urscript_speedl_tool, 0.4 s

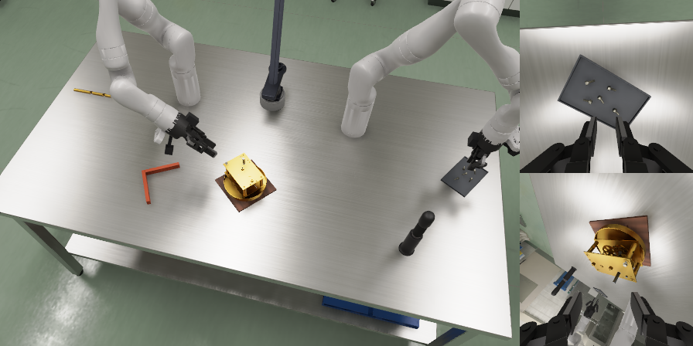R -169 1056 804, 75 63 -21, -16 48 86, 60. L 693 1143 805, -4 100 0, -30 -1 -96, 24. Camera 1235, -1 83 56, 100 1 0

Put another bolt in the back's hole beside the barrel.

speedl(in_tool([0.000, 0.000, 0.000, 0.00, 0.00, 0.00]), a=5) # right
rq_move(74) # right
speedl(in_tool([-0.003, 0.012, 0.025, -0.04, -0.03, -0.71]), a=5) # left
rq_move(183) # left
